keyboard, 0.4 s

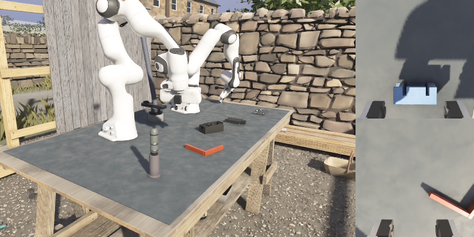R 21 298 1284, 8 97 24, 95 -1 -31, 40. L 394 456 2303, -39 90 17, 41 1 91, 55. Camera 490, 0 27 96, 100 -2 0

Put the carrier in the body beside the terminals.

L> a4 f11 w2
